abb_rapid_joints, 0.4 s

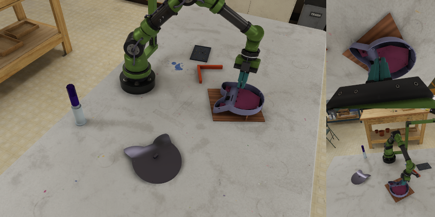R joints -19 37 0 86 -36 72 98, 463 106 90, 3 -25 -97, 100 0 3, 6. Camera 542 -841 811, -31 64 -70, 90 44 1
MoveAbsJ [-19.1,37.0,0.3,86.1,-36.2,71.8,97.9], vmax, fine, tool0;
g_MoveTo 6.0;

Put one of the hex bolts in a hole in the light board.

MoveAbsJ [-19.1,38.2,0.2,87.4,-35.4,68.3,99.9], vmax, fine, tool0;
g_MoveTo 3.5;
